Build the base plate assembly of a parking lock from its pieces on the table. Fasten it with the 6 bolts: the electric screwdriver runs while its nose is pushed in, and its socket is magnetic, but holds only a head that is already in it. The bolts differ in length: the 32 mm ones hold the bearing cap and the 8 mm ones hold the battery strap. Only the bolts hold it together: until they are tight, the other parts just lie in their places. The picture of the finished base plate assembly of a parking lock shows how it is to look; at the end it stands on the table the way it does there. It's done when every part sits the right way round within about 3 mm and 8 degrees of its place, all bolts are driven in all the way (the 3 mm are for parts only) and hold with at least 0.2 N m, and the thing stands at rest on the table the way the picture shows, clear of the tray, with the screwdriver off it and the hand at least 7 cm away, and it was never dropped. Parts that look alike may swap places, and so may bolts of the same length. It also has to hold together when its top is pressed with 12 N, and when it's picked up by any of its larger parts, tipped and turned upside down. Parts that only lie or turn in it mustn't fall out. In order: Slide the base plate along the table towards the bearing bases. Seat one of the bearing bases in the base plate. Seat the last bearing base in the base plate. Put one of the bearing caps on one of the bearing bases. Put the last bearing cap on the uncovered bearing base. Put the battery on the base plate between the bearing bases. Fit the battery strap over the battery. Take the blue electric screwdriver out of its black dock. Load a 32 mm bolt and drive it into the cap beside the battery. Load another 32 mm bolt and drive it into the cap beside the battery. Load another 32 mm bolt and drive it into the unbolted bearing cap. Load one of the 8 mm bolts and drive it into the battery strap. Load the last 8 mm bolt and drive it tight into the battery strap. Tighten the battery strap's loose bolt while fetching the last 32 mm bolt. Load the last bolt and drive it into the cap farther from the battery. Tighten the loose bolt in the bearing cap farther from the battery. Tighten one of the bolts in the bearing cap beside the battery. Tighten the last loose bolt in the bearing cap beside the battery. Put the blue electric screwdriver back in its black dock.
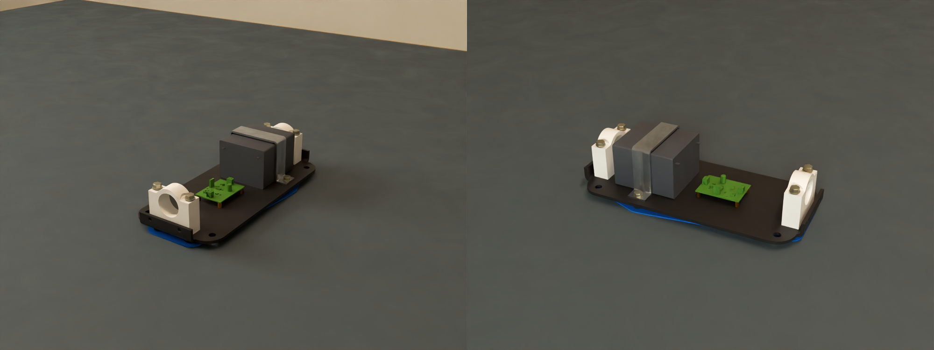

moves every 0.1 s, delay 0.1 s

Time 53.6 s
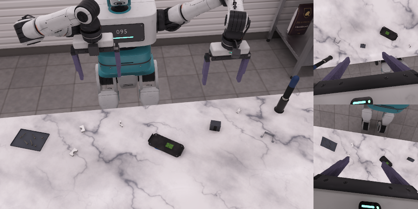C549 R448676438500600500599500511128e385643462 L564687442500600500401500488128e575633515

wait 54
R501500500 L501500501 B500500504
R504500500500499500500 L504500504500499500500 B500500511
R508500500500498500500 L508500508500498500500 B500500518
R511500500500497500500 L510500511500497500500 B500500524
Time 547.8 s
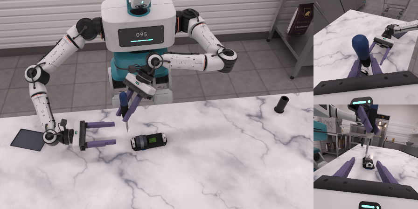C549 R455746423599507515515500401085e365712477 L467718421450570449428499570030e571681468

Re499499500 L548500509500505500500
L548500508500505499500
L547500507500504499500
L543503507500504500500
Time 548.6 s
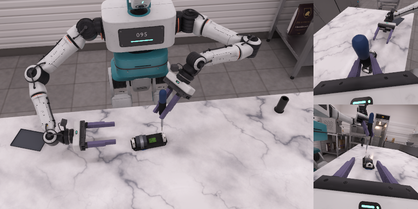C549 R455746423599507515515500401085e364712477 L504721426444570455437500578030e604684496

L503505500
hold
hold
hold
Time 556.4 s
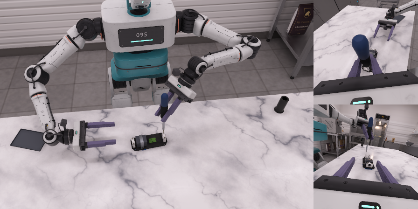C549 R455746423599507515515500401085e364712477 L504725426444570455437500578030e605686497

L500503500501501500500
hold
L500500500500500500500
hold
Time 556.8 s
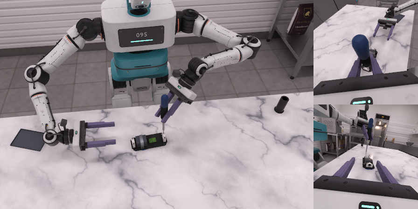C549 R455746423599507515515500401085e364712477 L504726426444570456438499578030e604687497

hold
hold
hold
hold
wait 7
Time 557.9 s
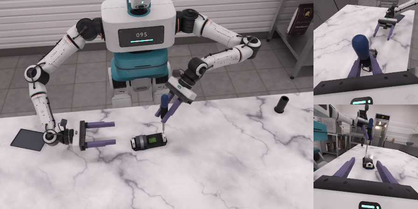C549 R455746423599507515515500401085e364712477 L504726426444570456437499578030e604687497

hold
L499499500
hold
hold
hold
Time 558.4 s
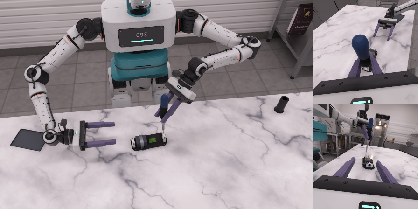C549 R455746423599507515515500401085e364712477 L504726426444570456437499578030e604687496

hold
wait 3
L500501501
L500503501
L500504501
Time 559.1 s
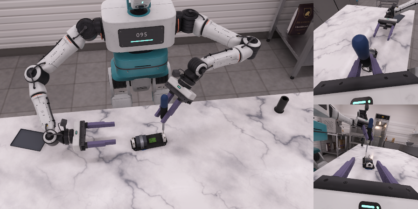C549 R455746423599507515515500401085e364712477 L504727426444570456437499578030e604687496

L500504501
L500504500
L500504500
L500504500
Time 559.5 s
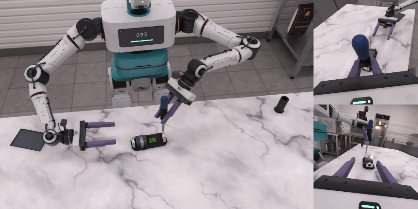C549 R455746423599507515515500401085e364712477 L504729426444570456437500578030e604688497

L500504501
L500504501
L500503500
hold
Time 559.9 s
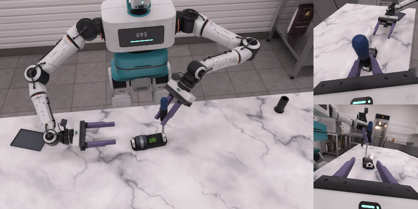C549 R455746423599507515515500401085e364712477 L504731426444570455437500578030e604689497

hold
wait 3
L500502500
L500505499
hold
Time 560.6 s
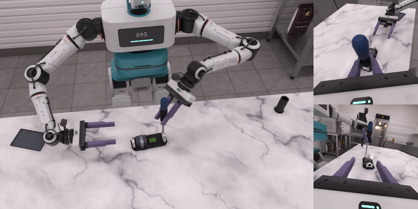C549 R455746423599507515515500401085e364712477 L504731426444570456437500578030e604689497

L501504499
L500504500
hold
hold
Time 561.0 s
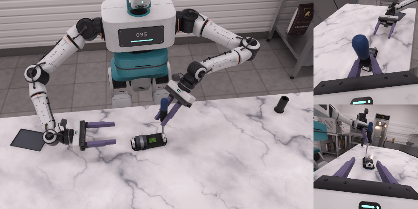C549 R455746423599507515515500401085e364712477 L504732426444570455437500578030e604689497

L499504501
hold
L499504500
hold
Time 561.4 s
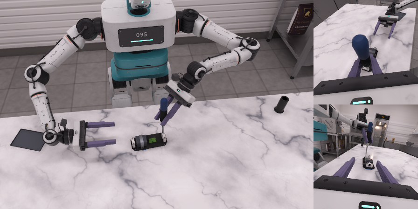C549 R455746423599507515515500401085e364712477 L504732426444570455437500578030e604689497

L501504500
hold
L500505501
hold
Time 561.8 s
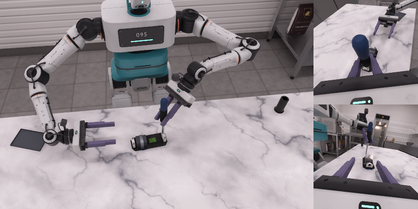C549 R455746423599507515515499401085e364712477 L504732426444569455438499578030e604689497

L501504500
L501502500
L500499500
L500498500
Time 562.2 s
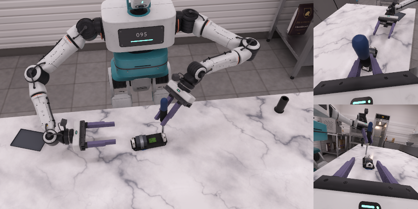C549 R455746423599507515515500401085e364712477 L504731426444570456438499578030e604689497

hold
hold
hold
hold
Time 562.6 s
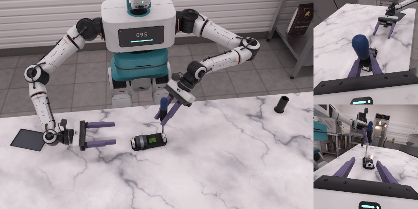C549 R455746423599507515515500401085e364712477 L504731426444570456437499578030e604689497

hold
L500502500
L500504499
L500505499
L501505500
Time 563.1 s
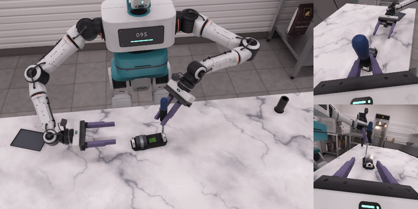C549 R455746423599507515515499401085e364712477 L504731426444570456437499578030e604689497

hold
L499504500
hold
L499504499
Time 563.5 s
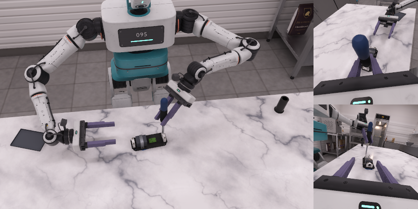C549 R455746423599507515515499401085e364712477 L504732426444570455437500578030e604689497

hold
L500504499
L501504500
L502504500
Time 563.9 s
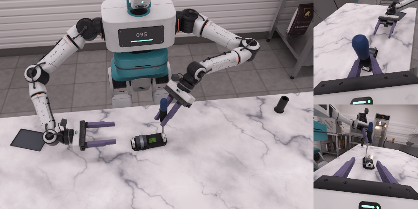C549 R455746423599507515515499401085e364712477 L504732426444570456437500578030e604689496

L501504501
hold
L500503499
hold
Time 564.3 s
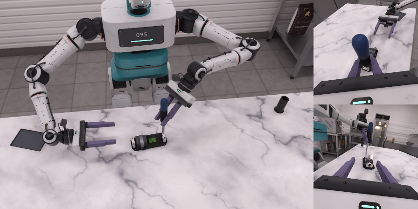C549 R455746423599507515515500401085e364712477 L504732426444570455437499578030e604690497

L500502500
L500499501e500495500
L500498501
hold
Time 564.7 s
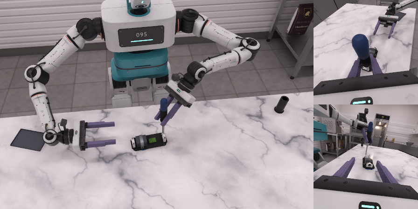C549 R455746423599507515515500401085e365711477 L504731426444570456437500578030e604688497

L500499500
hold
hold
hold
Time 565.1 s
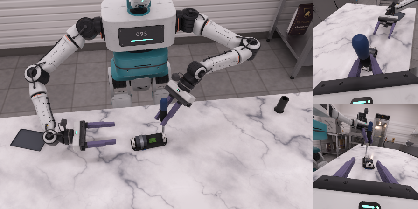C549 R455746423599507515515500401085e365711477 L504731426444570456437499578030e604688497

hold
hold
hold
hold
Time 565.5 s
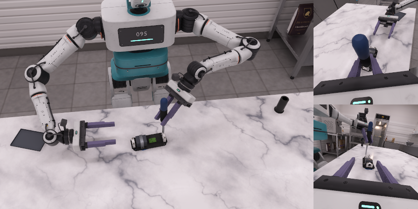C549 R455746423599507515515500401085e365711477 L504731426444570456437499578030e604688497

hold
hold
hold
hold
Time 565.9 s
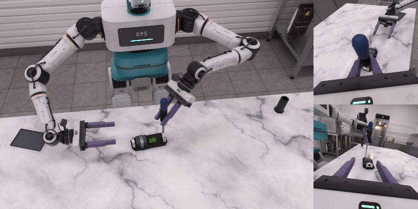C549 R455746423599507515515500401085e365711477 L504731426444570456437499578030e604688497

hold
hold
hold
hold
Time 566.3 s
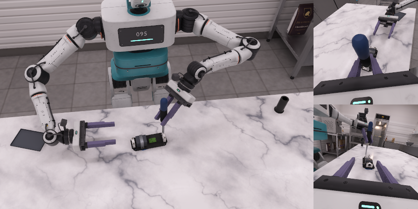C549 R455746423599507515515500401085e365711477 L504731426444570456437499578030e604688497

hold
hold
hold
hold
hold
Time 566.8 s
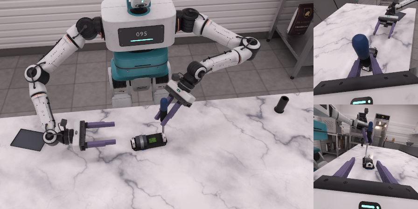C549 R455746423599507515515500401085e365711477 L504731426444570456437499578030e604688497

hold
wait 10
R501500498501501502460 L500501500
R503500494501503503460 L500504500
R508500487501506506460 L500507501
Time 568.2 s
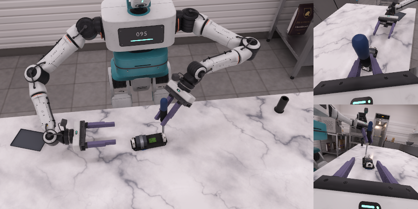C549 R455746422599508514514500401085e365711477 L504731426444570455437500578030e604688497

R514500478502510511460 L500508501
R518501474504515515460 L500508500
R520502474504519516462 L501509500
R519502478503521514500 L501509500
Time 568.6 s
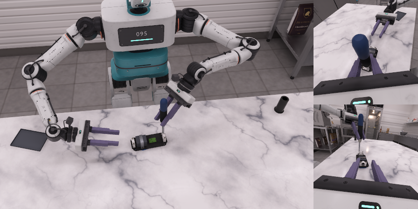C549 R462746413597525497495506400041e362705477 L504732426444570455437500578030e604689497

R518502487502523512500
R514502495501520509500
R508500499500513504500
R504500500500508502500
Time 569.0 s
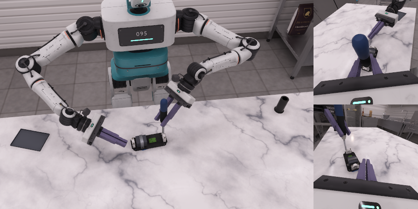C549 R468747408587540472467505406004e359698477 L504733426444570455438500578030e604689497

R504501500500506502500
R505502500500505502500
R505501500500505501500
R509499502501505500500
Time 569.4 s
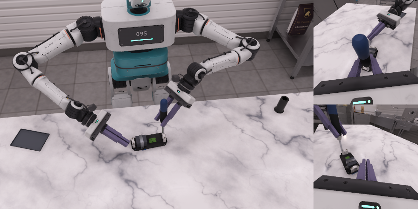C549 R470747408583542463457503410004e359693475 L504733426444570455437499578030e604689497

R513499504501504499500
R506501501500505501500e515462479
R502501500499509501500e524450473 Le500503500
R505500501498515501500
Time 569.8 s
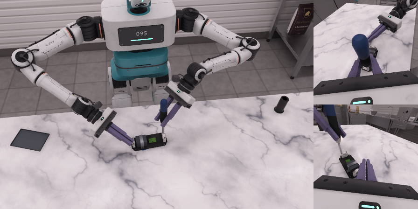C549 R474746409580542457451504413004e363681468 L504733426444570456437499578030e604688497

R506504501497520502500e538473471
R509503507495522501500e535503474
R511506517494524499500e533534475
R512505526493524496500e535558478 Le500500500
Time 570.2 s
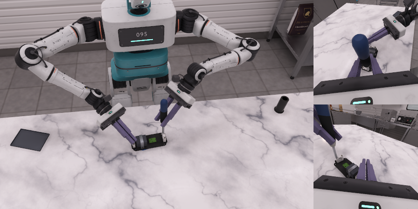C549 R478746411565539435429500429004e378670456 L504733426444570456437499578030e604690497

R512503530492521494500e537572486
R510503522492517494500
R509506510493512495500e527548501
R507507499496506497500e512531506
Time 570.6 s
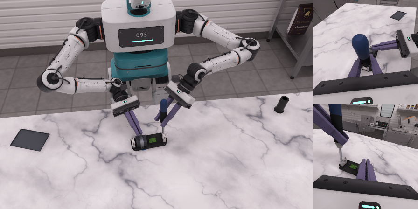C549 R483748422544527414411499454004e394696449 L504733426444570455437500578030e604689497

R504509494
R503508494e499509503
R502506497
R500505499
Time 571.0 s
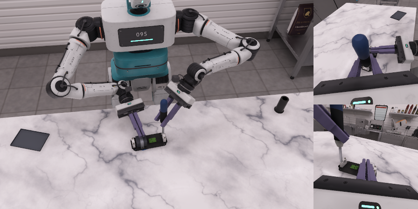C549 R485751421539523411409500459004e397705451 L504733426444570456437499578030e604689497

R499504499500500500500
hold
hold
hold
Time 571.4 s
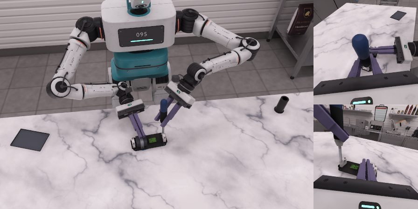C549 R485752421540522411409500459004e397706451 L504733426444570455437499578030e604689497

hold
hold
hold
hold
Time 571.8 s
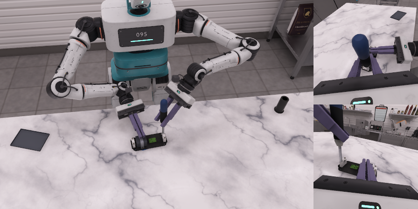C549 R485752421540522411409500459004e397706451 L504733426444570455437499578030e604689497

hold
hold
hold
hold
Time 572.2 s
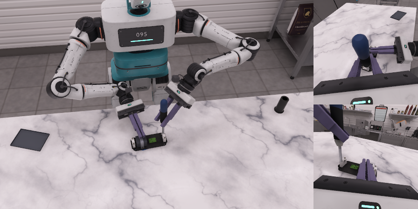C549 R485752421540522411409500459004e397706451 L504733426444570455437499578030e604689497

hold
hold
hold
hold
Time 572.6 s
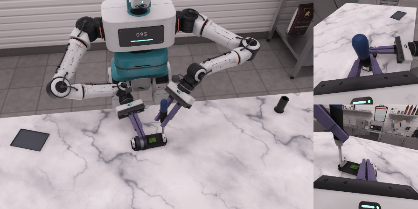C549 R485752421540522411409500459004e397706451 L504733426444570455437499578030e604689497

hold
hold
hold
R500504500
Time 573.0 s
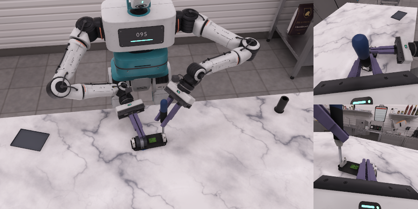C549 R485752421540522411409500459004e397706451 L504733426444570455437499577030e604689497

hold
hold
hold
hold
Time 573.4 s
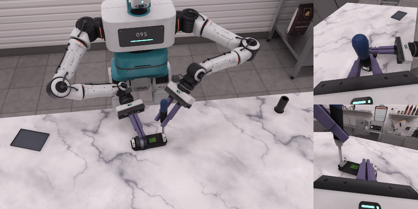C549 R485752421540521411409500459004e397706451 L504733426444570455437500578030e604689497

hold
hold
hold
hold
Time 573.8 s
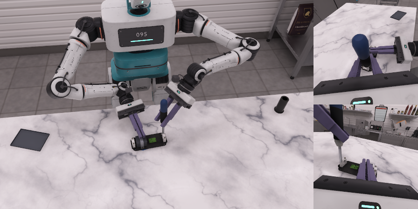C549 R485752421540521411409500459004e397706451 L504734426444570455437500578030e604689497

hold
hold
L500504500
L500501500
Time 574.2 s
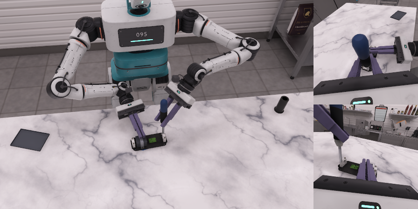C549 R485752421540521411409500459004e397706451 L504734426444570455437499578030e604689497

L500498501
L500495501
L500492499
L501489495
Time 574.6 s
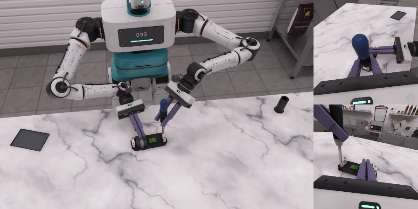C549 R485752421540521411409500459004e397706451 L504733426444570455437500578030e604689497

L502492490
L503497486
L504499485
L503500489
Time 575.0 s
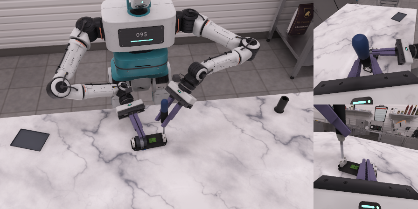C549 R485752421540521411409500459004e397706451 L504730422444570456438499578030e603688495

L502501495
hold
hold
L500500500
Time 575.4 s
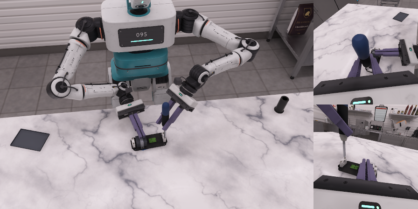C549 R485752421540521411409500459004e397706451 L505730419444570456437499578030e603688494

hold
hold
hold
hold
